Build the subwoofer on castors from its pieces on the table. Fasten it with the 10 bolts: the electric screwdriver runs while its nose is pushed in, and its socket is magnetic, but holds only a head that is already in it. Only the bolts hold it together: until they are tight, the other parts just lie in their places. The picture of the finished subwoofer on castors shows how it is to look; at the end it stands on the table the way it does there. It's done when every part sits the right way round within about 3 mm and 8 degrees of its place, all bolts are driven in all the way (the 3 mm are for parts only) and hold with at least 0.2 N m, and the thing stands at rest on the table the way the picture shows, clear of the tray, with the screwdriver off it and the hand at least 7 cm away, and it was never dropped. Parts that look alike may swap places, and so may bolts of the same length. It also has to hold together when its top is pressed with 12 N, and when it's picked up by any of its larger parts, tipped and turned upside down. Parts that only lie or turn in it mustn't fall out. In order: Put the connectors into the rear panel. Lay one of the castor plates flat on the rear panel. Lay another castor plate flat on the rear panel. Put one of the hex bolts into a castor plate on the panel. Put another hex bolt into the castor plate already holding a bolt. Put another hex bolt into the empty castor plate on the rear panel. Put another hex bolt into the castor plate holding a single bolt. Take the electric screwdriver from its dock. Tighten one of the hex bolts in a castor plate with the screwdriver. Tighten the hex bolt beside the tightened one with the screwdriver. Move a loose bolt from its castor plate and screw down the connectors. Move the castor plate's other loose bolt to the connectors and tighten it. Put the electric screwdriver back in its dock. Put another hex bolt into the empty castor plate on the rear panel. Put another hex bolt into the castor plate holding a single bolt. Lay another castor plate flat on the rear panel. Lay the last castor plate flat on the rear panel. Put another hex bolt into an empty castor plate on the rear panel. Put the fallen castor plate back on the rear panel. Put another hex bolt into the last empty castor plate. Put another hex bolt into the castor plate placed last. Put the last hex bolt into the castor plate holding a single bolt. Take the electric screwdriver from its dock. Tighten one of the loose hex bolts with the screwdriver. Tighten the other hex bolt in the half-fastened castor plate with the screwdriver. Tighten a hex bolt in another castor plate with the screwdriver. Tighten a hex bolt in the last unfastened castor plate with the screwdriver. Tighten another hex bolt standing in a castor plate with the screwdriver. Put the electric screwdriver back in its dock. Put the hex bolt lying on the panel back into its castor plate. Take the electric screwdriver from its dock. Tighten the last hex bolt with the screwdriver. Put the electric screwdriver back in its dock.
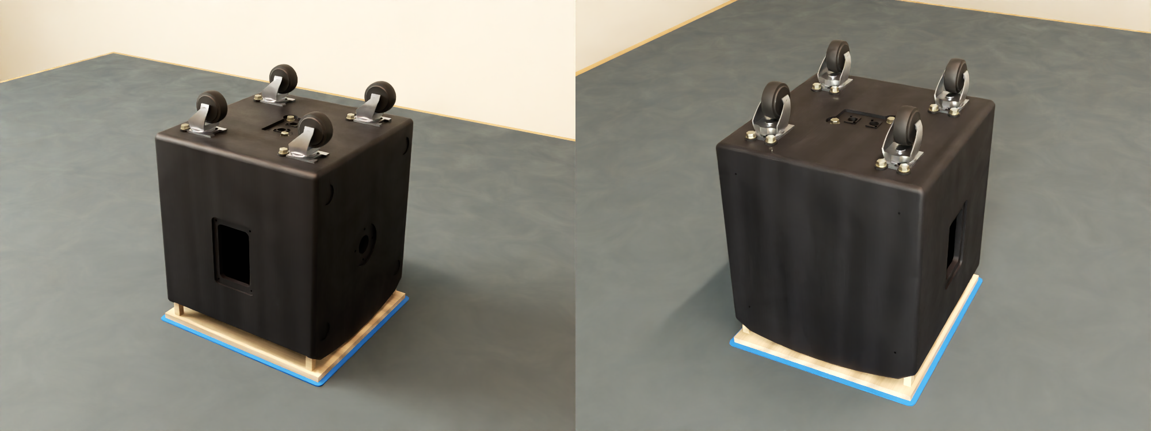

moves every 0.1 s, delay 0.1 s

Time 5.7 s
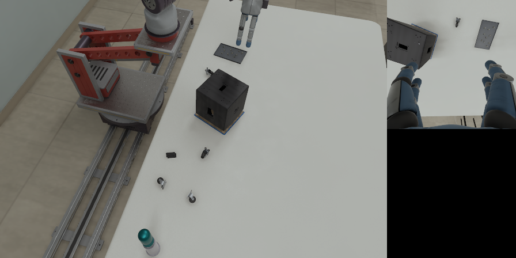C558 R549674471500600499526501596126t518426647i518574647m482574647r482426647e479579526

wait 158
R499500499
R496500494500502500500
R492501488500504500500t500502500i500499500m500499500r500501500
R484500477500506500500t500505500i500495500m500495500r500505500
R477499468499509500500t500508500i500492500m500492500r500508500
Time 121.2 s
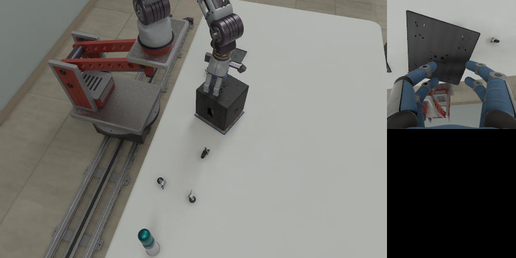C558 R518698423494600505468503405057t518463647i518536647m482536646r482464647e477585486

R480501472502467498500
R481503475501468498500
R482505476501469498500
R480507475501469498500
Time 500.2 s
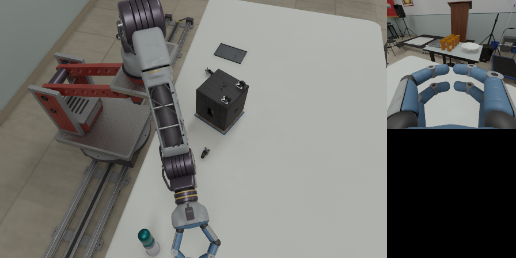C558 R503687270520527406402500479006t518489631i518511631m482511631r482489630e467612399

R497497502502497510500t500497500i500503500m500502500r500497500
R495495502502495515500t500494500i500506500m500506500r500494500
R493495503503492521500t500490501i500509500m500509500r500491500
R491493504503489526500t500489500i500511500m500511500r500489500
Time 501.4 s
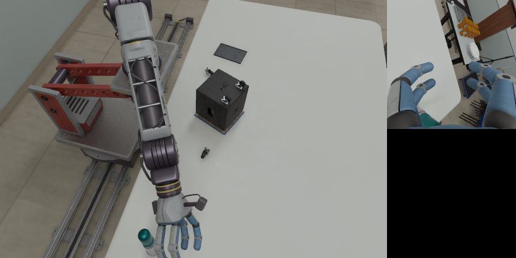C558 R493682275521558421465429439068t519457644i518541643m482542643r482457644e459603406

R489498506504479525500t500490501i500513502m500512502r500489502
R489498505504479524500t500490500i500512501m500510501r500489501
R489499505504479523500t500492500m500507500
R490500505505478523500
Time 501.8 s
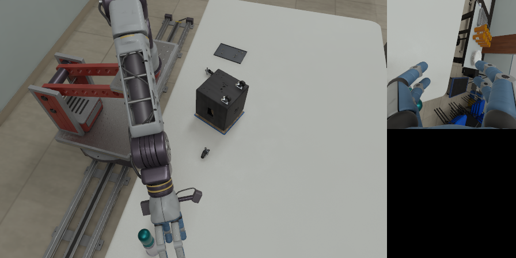C558 R489681278520569431511428431095t519445647i518556647m482556647r482445647e457602407

R489499506505477523500
R488500506505476522500
R488499506505474521500
R489500505506474520500
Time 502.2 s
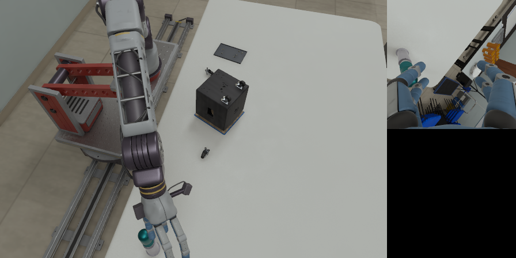C558 R484681281518578441550441437100t519442647i518558647m482558647r482443647e455603406

R489500505506474519500
R490501506506475518500
R490501506505474516500
R490501506506473515500
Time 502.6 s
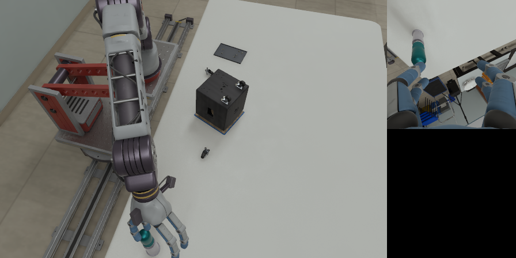C558 R479682284514588455586467462100t519442647i518558647m482558647r482443647e454605403

R490502505507472515500
R491503506508471515500
R491505505508471513500
R492507504507472511500
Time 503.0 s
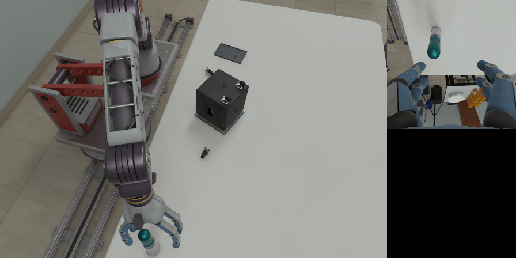C558 R475683287510595469599489499100t519442647i518558647m482558647r482443647e453609399

R493507503507472510500
R492507503508471510500
R491508502509470509500
R492508503509470508500
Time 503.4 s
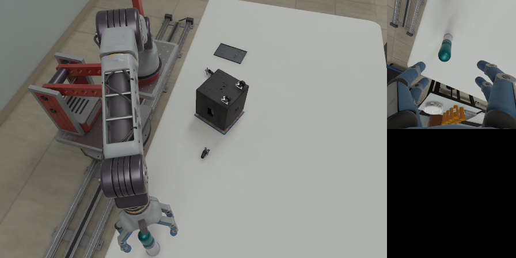C558 R471686288505598483592502539100t519442647i518558647m482558647r482443647e453616393

R493508503509472507500
R494507503508476505500
R494507502507481503500
R495504502505486502500
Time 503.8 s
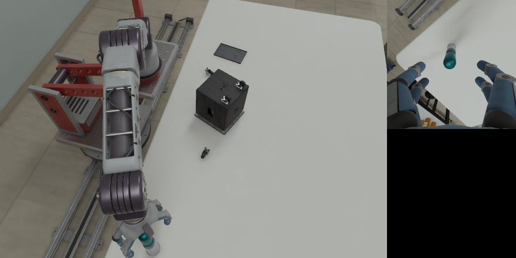C558 R468689290501600496571502571100t519442647i518558647m482558647r482443647e454625386

R497503501503491501500
hold
hold
hold
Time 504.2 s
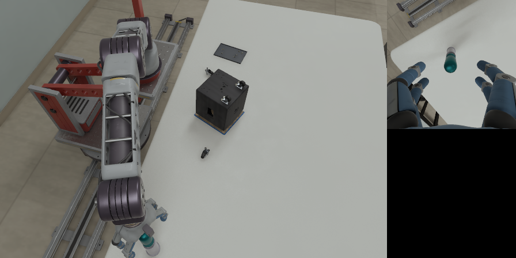C558 R467690290500600500562500578100t519442647i518558647m482558647r482443647e454629384

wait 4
Rt500499500i500501500m500501500r500498500
Rt500495500i500505500m500505500r500494500
Rt500493501i500511500m500511500r500489500
Rt500488500i500514500m500514500r500486500
Ri500511499r500489499
Ri500506500
